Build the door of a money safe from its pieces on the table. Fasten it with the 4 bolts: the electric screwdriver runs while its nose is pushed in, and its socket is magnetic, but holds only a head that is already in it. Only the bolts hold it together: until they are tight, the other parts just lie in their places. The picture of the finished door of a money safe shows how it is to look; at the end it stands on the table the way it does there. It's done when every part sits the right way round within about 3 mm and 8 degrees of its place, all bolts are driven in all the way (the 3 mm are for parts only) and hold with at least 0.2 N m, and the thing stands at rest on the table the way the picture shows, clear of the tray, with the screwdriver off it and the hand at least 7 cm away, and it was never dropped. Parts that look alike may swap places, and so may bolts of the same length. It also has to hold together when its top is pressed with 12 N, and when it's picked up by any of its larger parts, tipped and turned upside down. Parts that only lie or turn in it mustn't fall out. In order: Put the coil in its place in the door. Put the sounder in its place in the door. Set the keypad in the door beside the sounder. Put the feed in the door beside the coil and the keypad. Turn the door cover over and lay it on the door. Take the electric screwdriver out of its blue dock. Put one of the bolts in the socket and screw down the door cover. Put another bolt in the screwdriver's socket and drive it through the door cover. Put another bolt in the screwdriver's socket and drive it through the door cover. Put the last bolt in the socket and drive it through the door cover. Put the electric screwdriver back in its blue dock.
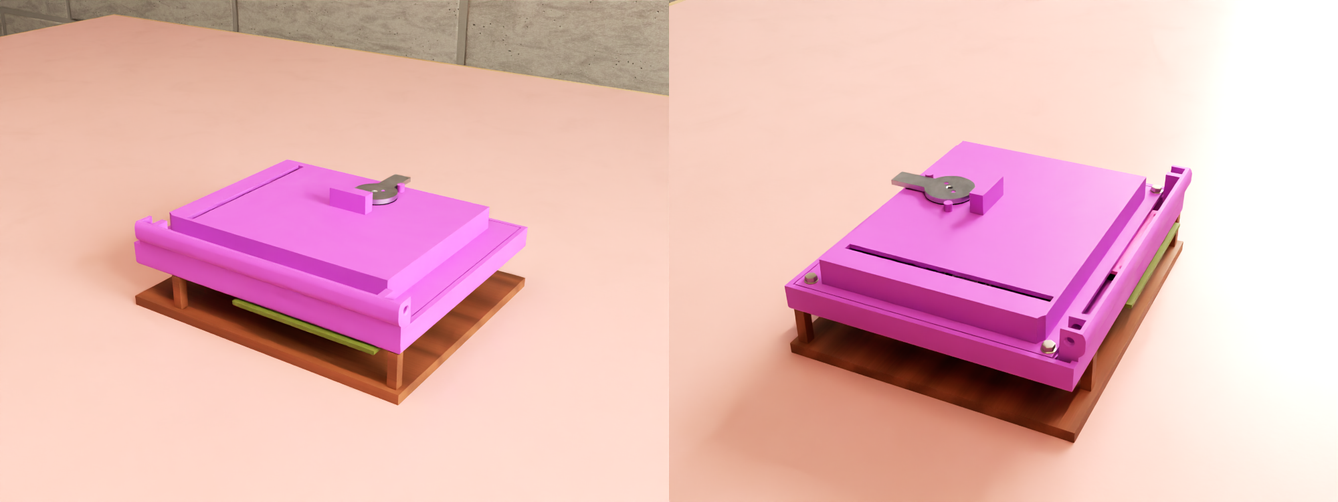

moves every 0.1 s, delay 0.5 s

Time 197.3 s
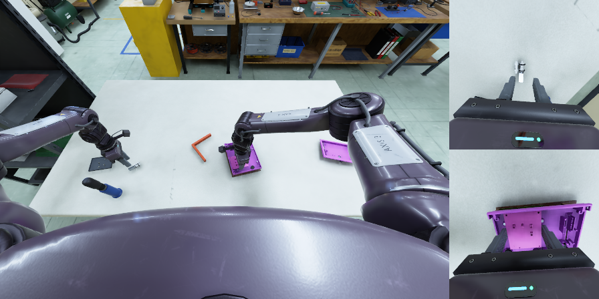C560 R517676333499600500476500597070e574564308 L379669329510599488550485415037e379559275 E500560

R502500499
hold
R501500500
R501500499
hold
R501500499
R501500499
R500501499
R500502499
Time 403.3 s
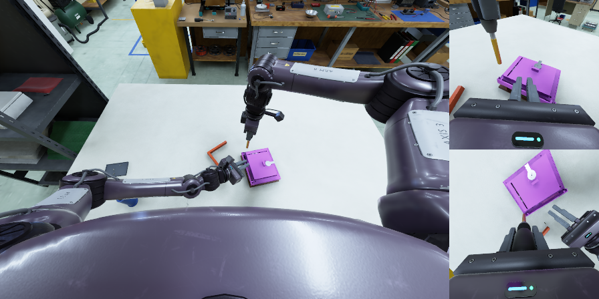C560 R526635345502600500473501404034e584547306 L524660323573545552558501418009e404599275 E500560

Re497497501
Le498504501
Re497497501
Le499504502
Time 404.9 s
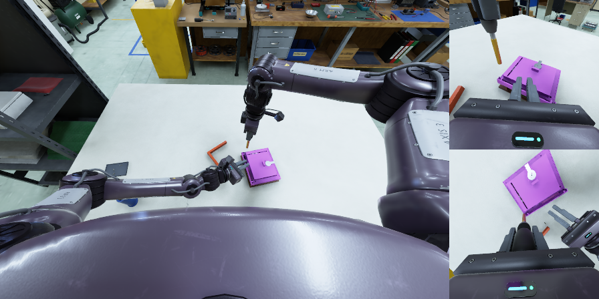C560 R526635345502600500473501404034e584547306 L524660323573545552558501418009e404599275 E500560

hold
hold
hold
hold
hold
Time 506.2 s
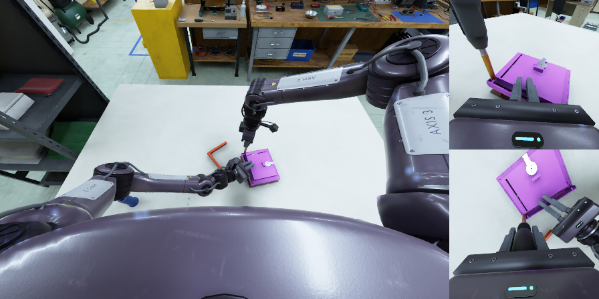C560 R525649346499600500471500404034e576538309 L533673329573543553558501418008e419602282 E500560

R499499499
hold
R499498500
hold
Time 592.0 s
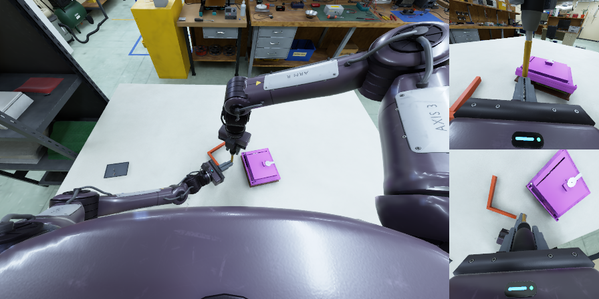C560 R508638328499600499589500455034e571534310 L507668329580521556557500418002e401603264 E500560

hold
hold
L500500499
hold
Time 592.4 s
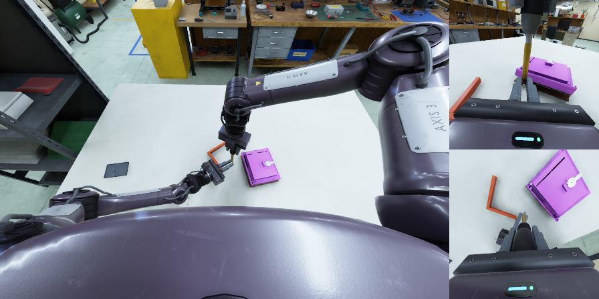C560 R508638328499600499589500455034e571534310 L508668329580521556557500418009e401603264 E500560

hold
hold
hold
hold
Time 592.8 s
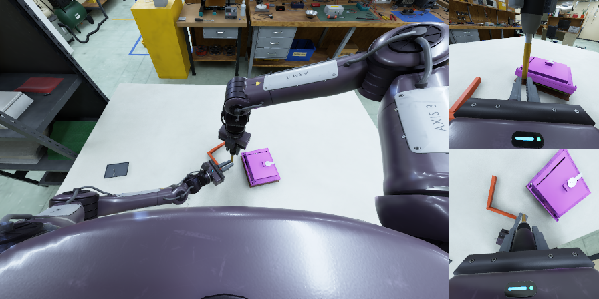C560 R508638328499600499589500455034e571535310 L507668329580520556557500418009e401603264 E500560

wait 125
R500497499
R500494499
R500490499
R501487499 L500499498
R501486499 L497497497
R500487498 L494495495
R500490498 L490491491
R500493499 L486489488
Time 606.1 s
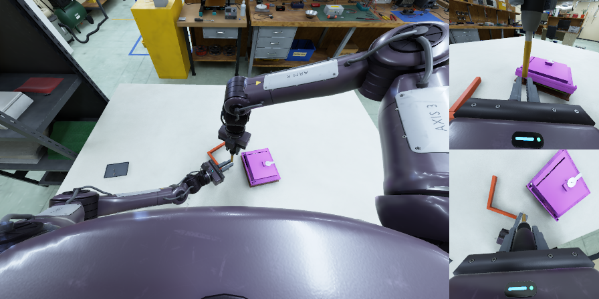C560 R507637328499600499589500455034e571534309 L507668329580520556557500418009e401603264 E500560

L484488487
L485488488
L489490491
L493493494
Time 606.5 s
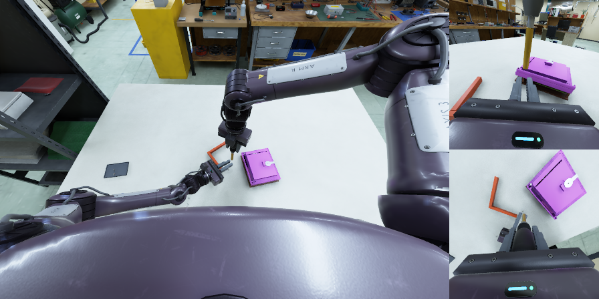C560 R507632328499600499589500455034e572531309 L505666327580521556557500418009e397601262 E500560

hold
R501498499
hold
L500499499
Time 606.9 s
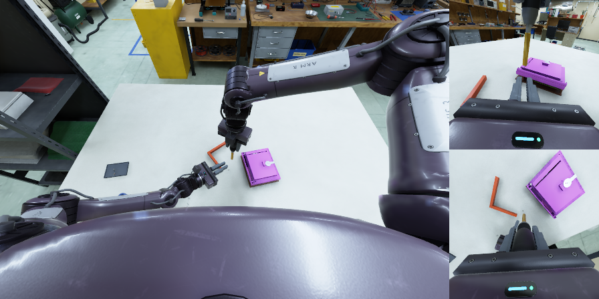C560 R507631328499600499589500455034e572531309 L499662323580521556557500418009e392597260 E500560

hold
hold
hold
hold
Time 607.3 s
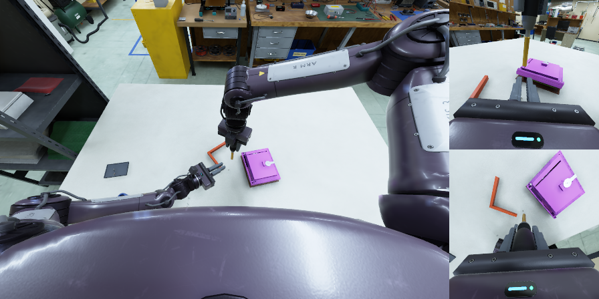C560 R507631328499600499589500455034e572531309 L497661321580521556557500418009e390596259 E500560

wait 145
R503499499
R508499499
R515499500
R525499502e518495494
R534499502
R540499503
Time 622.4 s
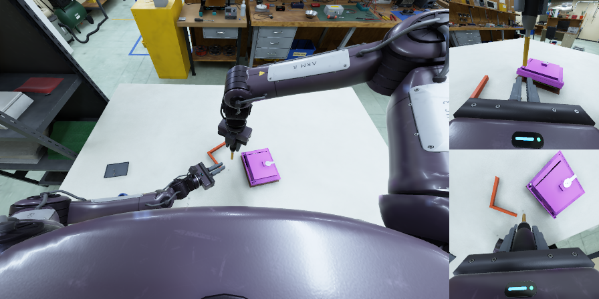C560 R508631328499600499589500455034e572531309 L497660321580520556557500418009e390596259 E500560

R545499504
R547498505
R547498504
R546498504e528497481
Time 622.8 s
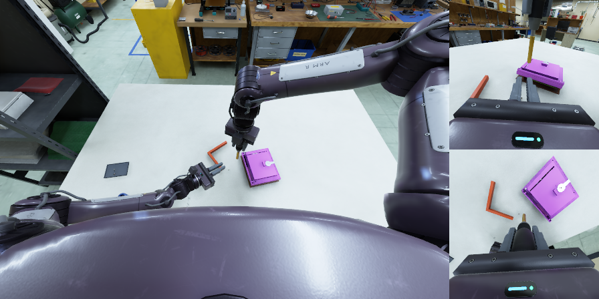C560 R516631329499600499589500455034e577530307 L497661321580520556557500418009e390596259 E500560

R543499502
R536498502
R528498502
R519498501
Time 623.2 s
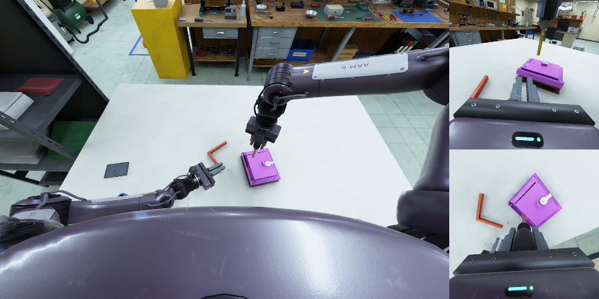C560 R537631332499600499589501455034e595529298 L497661321580521556557500418009e390596259 E500560

R510498500
hold
R500499499
hold
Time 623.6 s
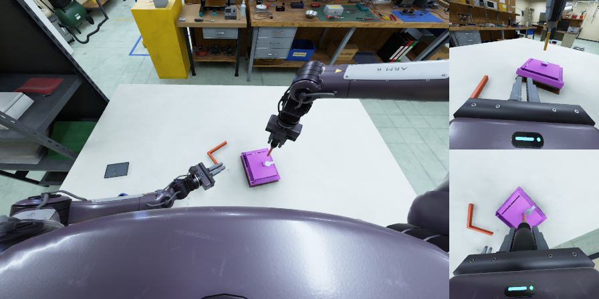C560 R553631333499600499589501455034e605529291 L497661322580521556557500418009e389596259 E500560

hold
hold
hold
hold
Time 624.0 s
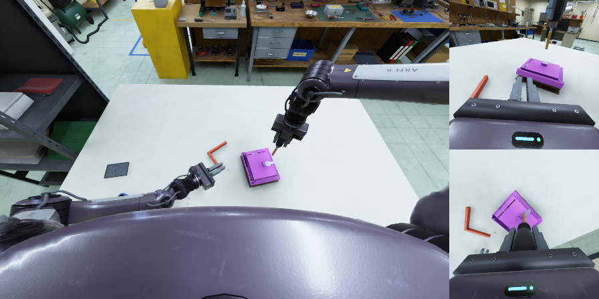C560 R556631334499600499589500455034e606529289 L497661322580521556557500418009e390596259 E500560

hold
L501500499
L504500498497501499500
L509500498493502498500e503499509
L513501497490503497500
L518502496487504496500
L521502494483505496500e507498517
L523502492479506497500
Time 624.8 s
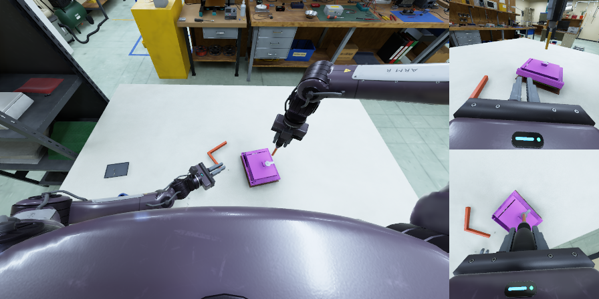C560 R556631334499600499589500455034e606529289 L498661321581521555557498418009e390596259 E500560

L524503490476506499500e509495522
L524503488474506500500
L521504487473505503500e511492526
L517505485472504506500
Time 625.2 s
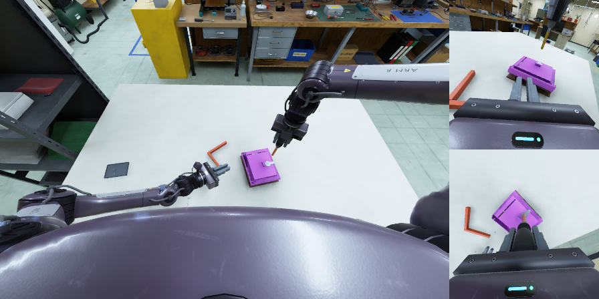C560 R556631334499600499589500455034e606529289 L506662320585527546551478417009e392596265 E500560

L512505485471503509500e513487529
L506506485472501513500e515484531
L498507486474499517500e515482529
L491506488475496520500e515481527
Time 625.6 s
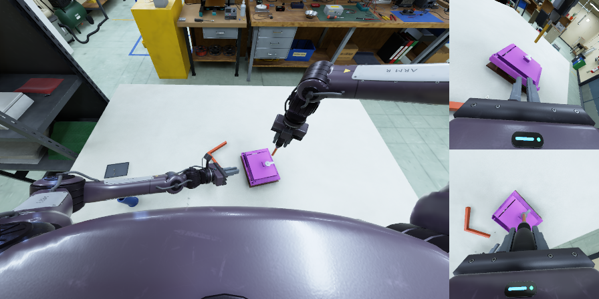C560 R556631334499600499589500455034e606529289 L516664315588541525545447428009e396593274 E500560

L483505493478494522500e516479527
L477504497482492524500e516478526
L471501502486489525500e516477524
L467498505490488525500e515476521
